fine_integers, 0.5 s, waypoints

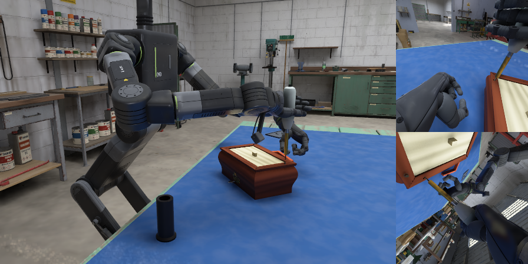R 620 -137 246, 90 42 -11, -44 88 -20, 0, tips 18 66 116, 20 79 126, 4 43 122, -12 60 120, -28 86 110. L 577 -42 75, -17 -64 -75, -97 26 0, 2, tips 17 -34 106, 18 -59 107, 6 -44 74, -10 -40 66, -22 -39 59. Base. Camera 630 -1067 401, -35 91 -24, 93 36 -1
61969,-13682,24647,-5296,15977,1769,0,1786,6581,11578,2049,7910,12564,436,4294,12184,-1241,5951,12011,-2758,8553,10965,57723,-4166,7546,15242,-19879,5792,208,1735,-3442,10599,1827,-5895,10738,648,-4404,7373,-1024,-4011,6586,-2160,-3942,5942,0,0,0

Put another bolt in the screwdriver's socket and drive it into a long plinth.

61901,-12966,25278,-5320,16043,1759,0,1983,8764,10035,2040,7476,12565,554,3474,11754,-1234,5984,11993,-2748,8559,10962,57716,-4162,7553,15242,-19880,5794,200,1743,-3513,10598,1823,-5861,10730,605,-4417,7333,-1026,-4003,6587,-2133,-3887,5914,13,39,2
